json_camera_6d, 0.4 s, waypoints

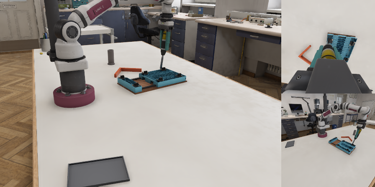R 127 -248 1326, -4 93 37, 57 32 -75, 33. Camera 1186, 0 -93 -38
{"arm": {"position": [0.127, -0.248, 1.326], "rotation": [0.820, -0.183, 0.543, 0.572, 0.322, -0.755], "gripper": 0.033}}

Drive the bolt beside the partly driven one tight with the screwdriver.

{"arm": {"position": [0.111, -0.246, 1.317], "rotation": [0.813, -0.311, 0.493, 0.577, 0.311, -0.755], "gripper": 0.001}}
